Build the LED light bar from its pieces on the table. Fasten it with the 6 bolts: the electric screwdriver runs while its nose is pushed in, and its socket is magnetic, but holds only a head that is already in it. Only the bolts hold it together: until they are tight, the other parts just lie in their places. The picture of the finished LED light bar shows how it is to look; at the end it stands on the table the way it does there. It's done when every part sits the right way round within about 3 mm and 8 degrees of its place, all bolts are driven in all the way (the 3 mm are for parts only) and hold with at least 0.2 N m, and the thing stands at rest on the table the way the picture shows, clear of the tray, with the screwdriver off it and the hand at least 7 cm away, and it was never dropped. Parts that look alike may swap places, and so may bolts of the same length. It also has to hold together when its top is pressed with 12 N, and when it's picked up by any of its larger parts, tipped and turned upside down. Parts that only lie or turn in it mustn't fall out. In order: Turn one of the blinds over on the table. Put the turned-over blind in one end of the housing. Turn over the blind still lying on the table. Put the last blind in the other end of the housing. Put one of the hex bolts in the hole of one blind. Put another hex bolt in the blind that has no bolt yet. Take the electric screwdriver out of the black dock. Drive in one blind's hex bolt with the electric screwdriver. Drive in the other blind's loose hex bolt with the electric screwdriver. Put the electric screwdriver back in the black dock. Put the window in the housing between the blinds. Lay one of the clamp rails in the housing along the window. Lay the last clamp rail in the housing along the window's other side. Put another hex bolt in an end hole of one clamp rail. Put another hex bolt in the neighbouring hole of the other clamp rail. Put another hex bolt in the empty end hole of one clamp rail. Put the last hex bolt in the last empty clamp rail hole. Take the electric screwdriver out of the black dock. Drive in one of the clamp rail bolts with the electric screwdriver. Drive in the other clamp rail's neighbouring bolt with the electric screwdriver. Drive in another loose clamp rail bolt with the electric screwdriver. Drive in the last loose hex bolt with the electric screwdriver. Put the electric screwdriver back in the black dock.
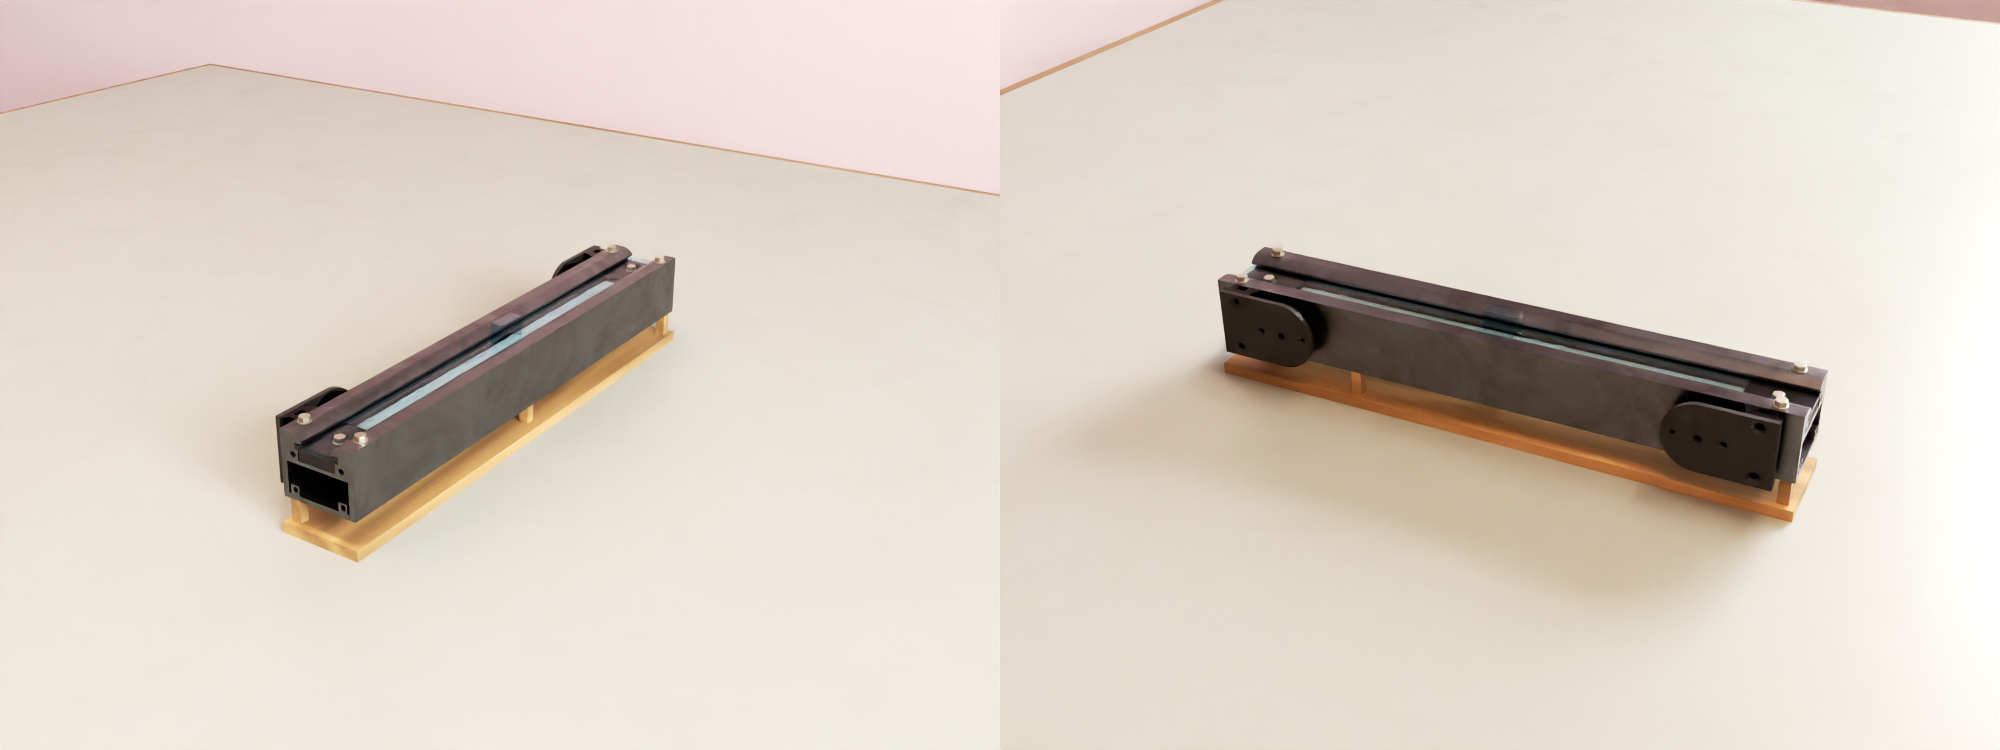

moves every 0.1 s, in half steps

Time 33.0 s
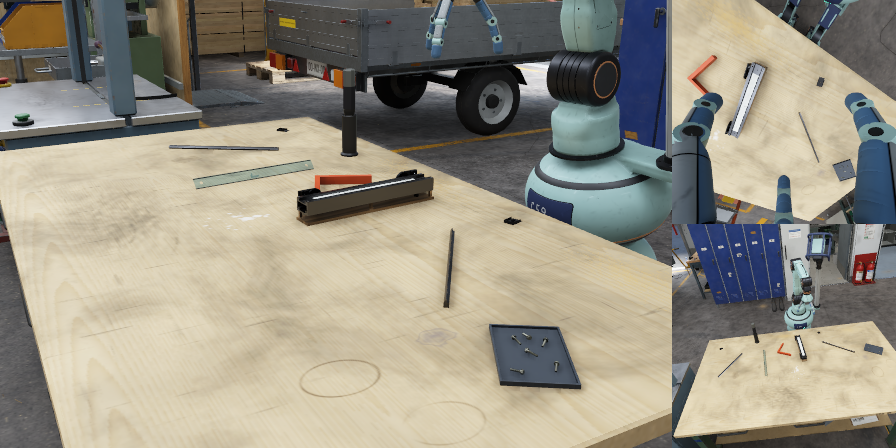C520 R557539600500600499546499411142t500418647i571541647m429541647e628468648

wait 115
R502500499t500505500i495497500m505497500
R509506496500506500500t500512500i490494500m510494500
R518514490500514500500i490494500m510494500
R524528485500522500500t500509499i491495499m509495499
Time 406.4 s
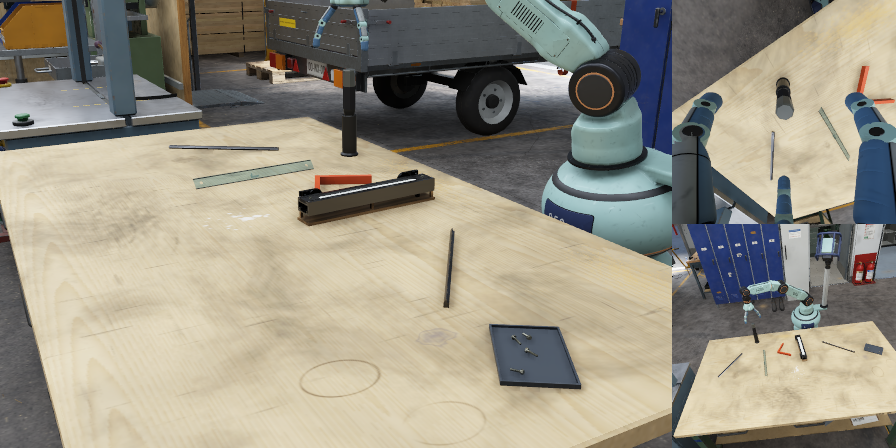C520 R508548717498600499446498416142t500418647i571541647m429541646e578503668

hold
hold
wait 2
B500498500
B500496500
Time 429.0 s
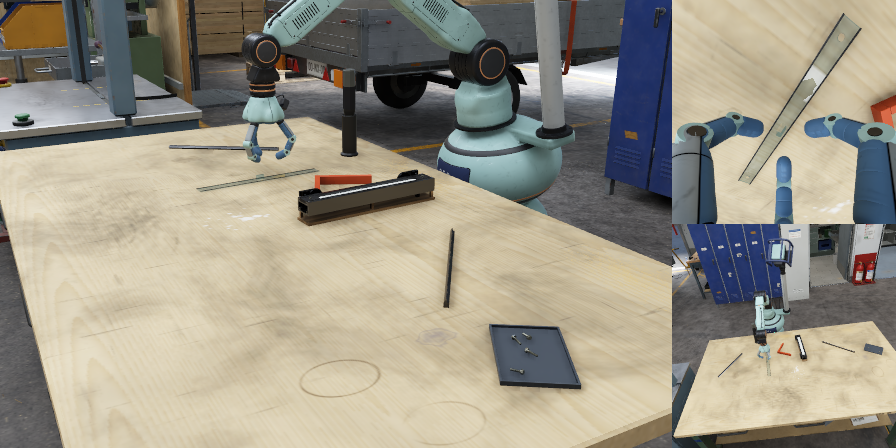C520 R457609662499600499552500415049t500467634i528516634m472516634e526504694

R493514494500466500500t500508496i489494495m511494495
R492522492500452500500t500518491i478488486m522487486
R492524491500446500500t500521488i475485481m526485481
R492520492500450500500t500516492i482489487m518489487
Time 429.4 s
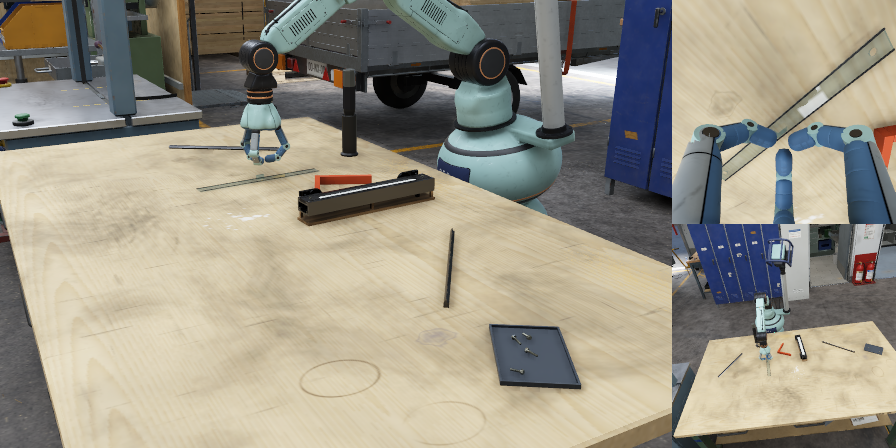C520 R456613660500600499578500437005t500487626i507505622m492504622e524507692

R494514496500462500500t500492507i511506510m489507510
R497508497500480500500i511508510m489508510
Ri512508509m488508509
Rt500496502i506504504
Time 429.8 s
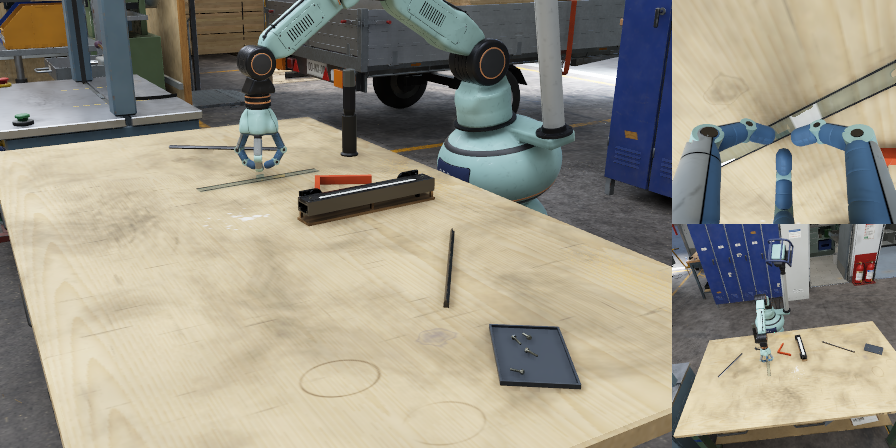C520 R455615659500600500588500452023t500480632i516509631m483509631e522509692

hold
hold
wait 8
R501502502
R501504502
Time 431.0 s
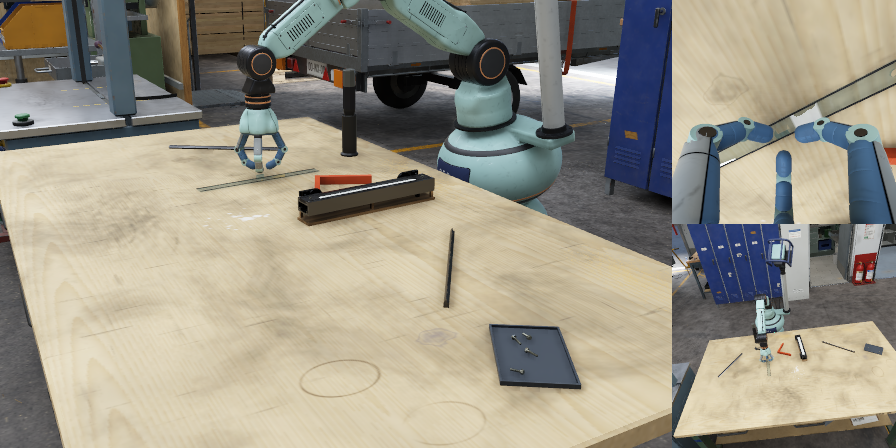C520 R455615659500600500588500452028t500478632i519511633m481511632e523509692

R503506501
R502508499
R500508500
R500508500
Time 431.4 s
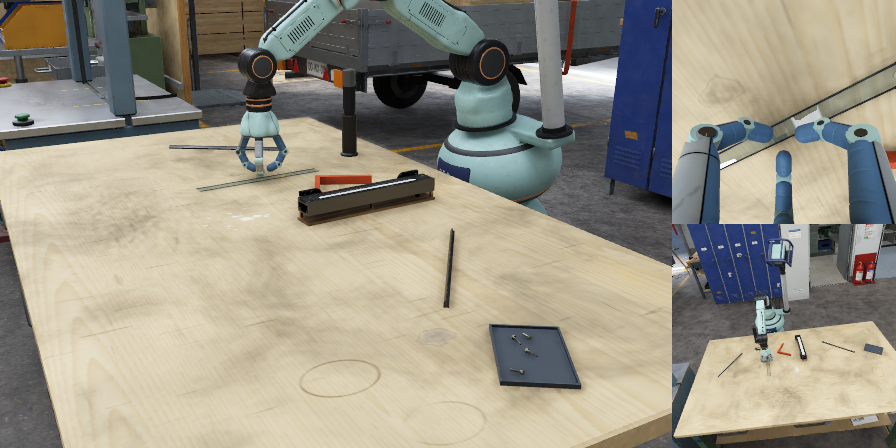C520 R455617660500600500588500452028t500478632i519511633m481511632e522509692

R500506500
R500502500
hold
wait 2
R500504500
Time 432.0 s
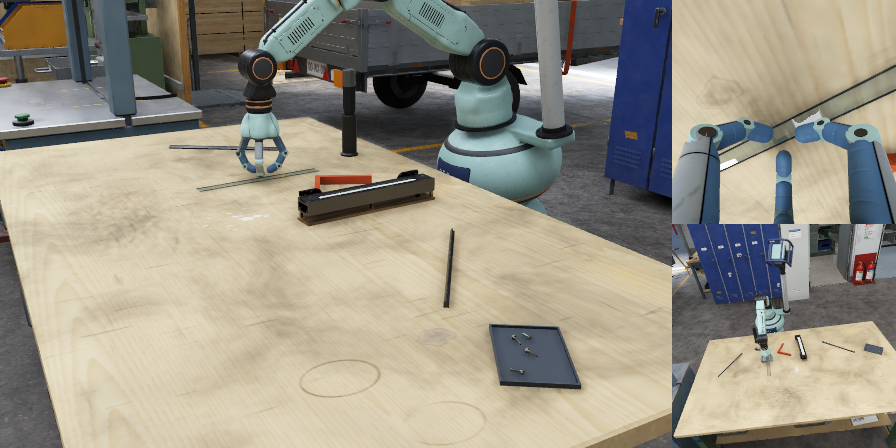C520 R455618660500600500588500452028t500478632i519511633m481511632e522510692

R499508498
R501512497
R500512500
R501510502
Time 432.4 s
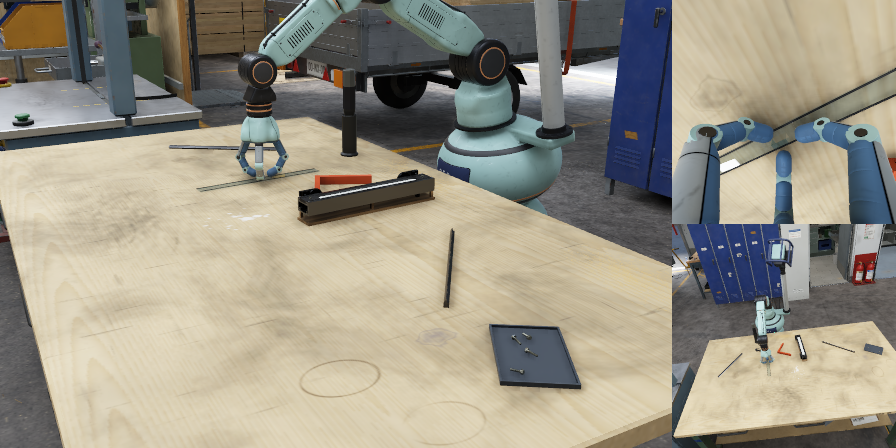C520 R455620660500600500588500452028t500478632i519511633m481511632e521511691

R501508502
R500506500
R500506500
R502506499
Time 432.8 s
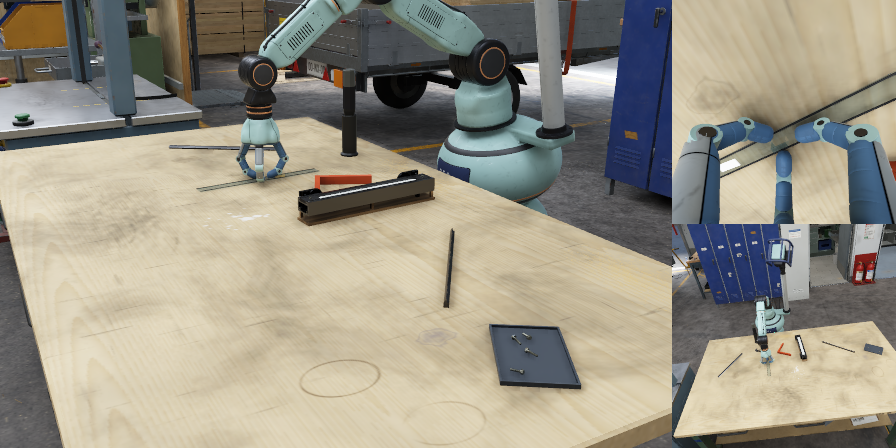C520 R455621660499600499588500452027t500479632i518511632m481511632e521511691

R500500500
Rt500499501
R500500500
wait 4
R500500500
R500498500
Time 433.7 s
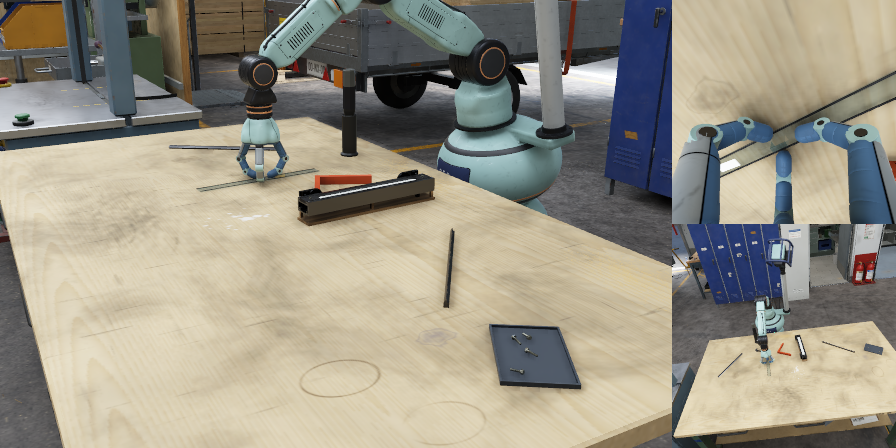C520 R456621660500600500588500452028t500478633i519511633m481511632e521511691

R500496500
hold
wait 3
Rt500505500i496498500m504498500
Ri496497500
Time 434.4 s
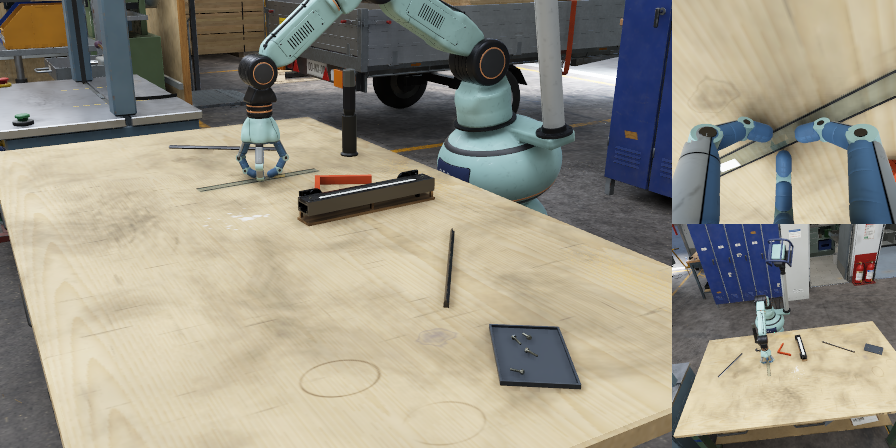C520 R456621660500600500588500452027t500479633i518511633m481511632e521511691

Rt500505500i496497500m504498500
Rt500504500i496497500m504498500
Rt500504500i496498500m504498500
Rt500504500i495498500m504498500
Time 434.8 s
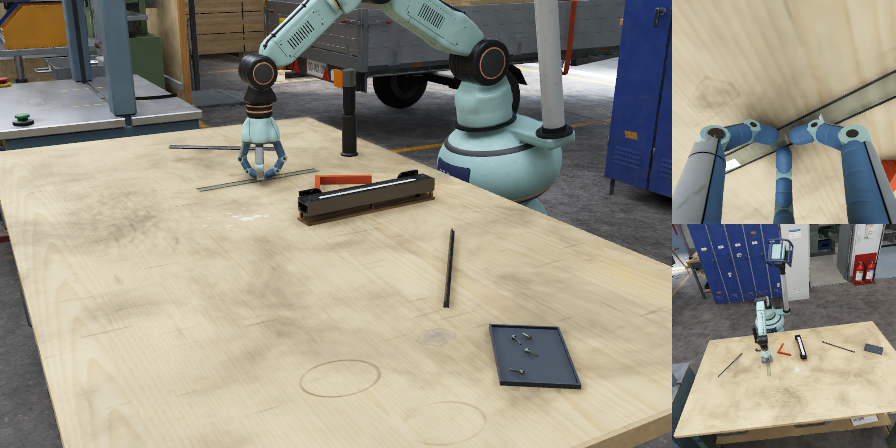C520 R456621660500600500588500452015t500485633i513507633m486508633e521511691

Rt500505500i495498500m504498500
Rt500505500i495497500m504498500
Rt500505500i496497500m501500500
Rt500501499i499499499m501499499
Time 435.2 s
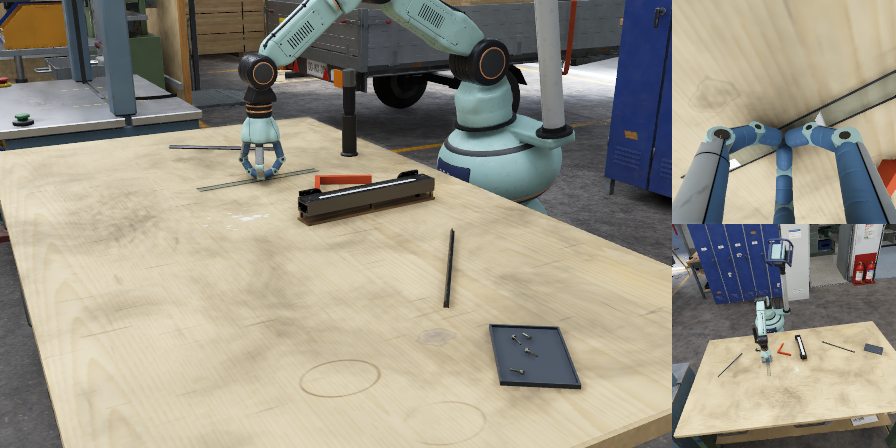C520 R455620660500600500587500452007t500489634i508505634m489507633e521511691

Rt500503497i497498497m504497497
R502502499i496498496m505496496
hold
Ri497498498
Rm504497497
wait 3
R500498500
R497496499m504496497
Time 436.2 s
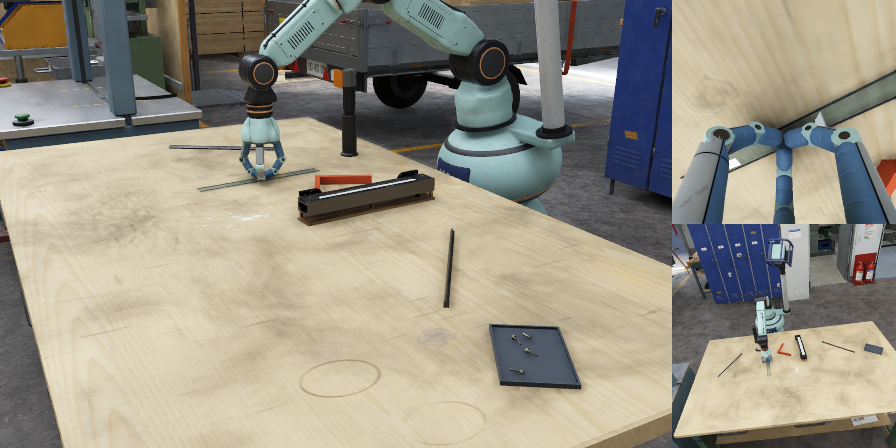C520 R456620660500600500588500452006t500489633i508505632m489507633e521511691

R497494499
R500490500
R502482499
R500478500
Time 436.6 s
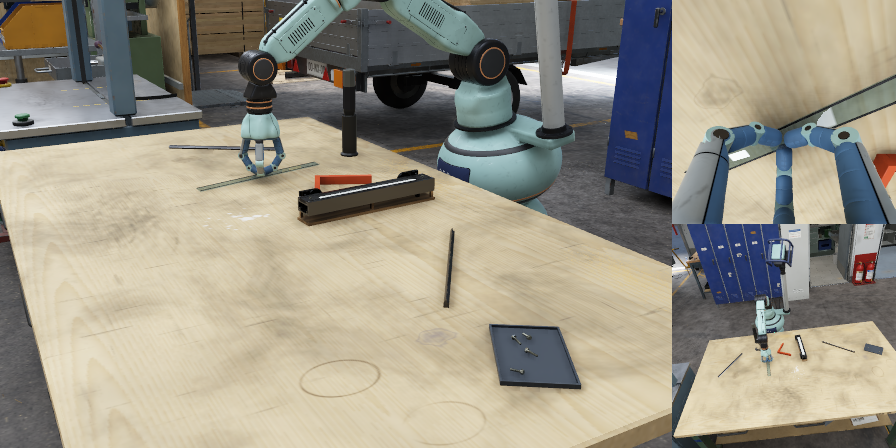C520 R456618659500600500588500452006t500489633i507505632m489507633e522510691

R498478501
R498480501
R500486500
Ri498499499
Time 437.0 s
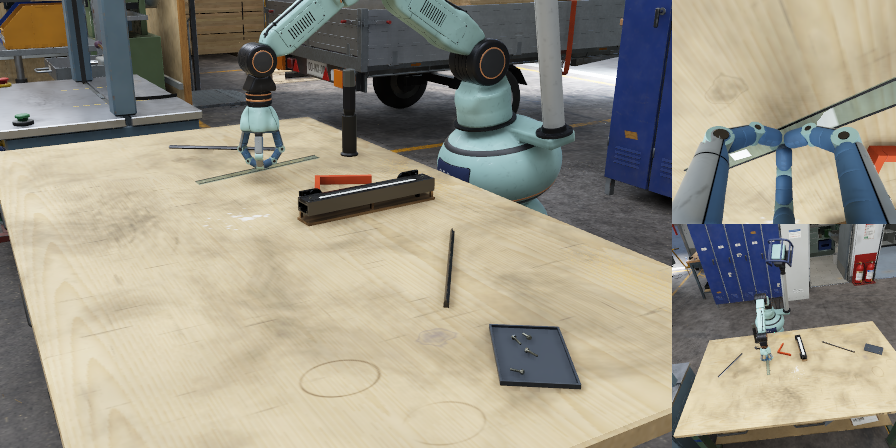C520 R455614659500600500588500452006t500489633i507505632m489507633e523508692

hold
hold
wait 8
Rt500504497
Ri499499499
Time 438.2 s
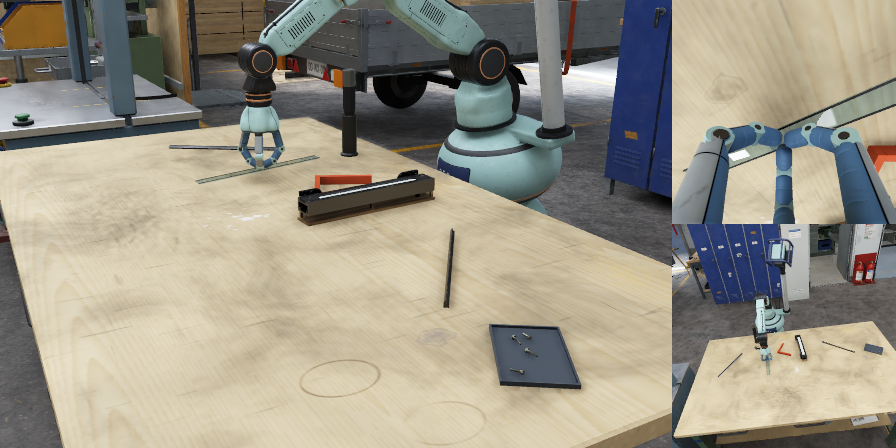C520 R455614659500600500588500452006t500489633i507505632m489507633e523508692

hold
hold
hold
hold
hold
hold
hold
hold
hold
hold
Rm504496497
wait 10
Ri499500500
hold
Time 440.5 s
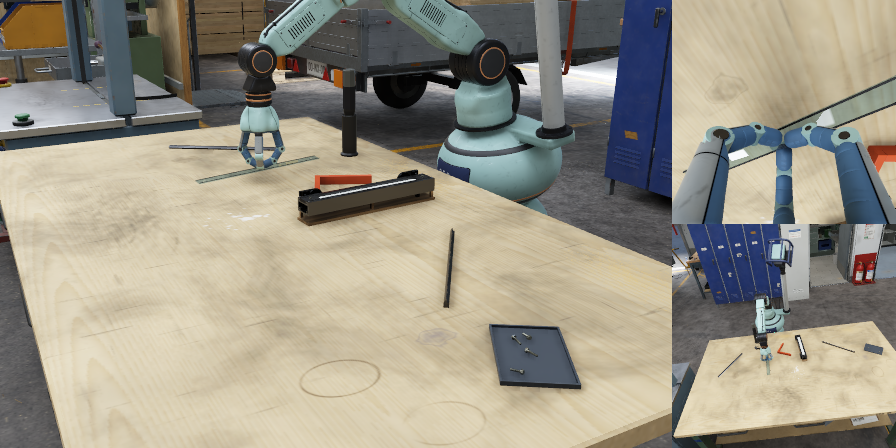C520 R455614659500600500588500452006t500489633i508505632m489507633e523508692

hold
Ri499499499m504495496
hold
hold
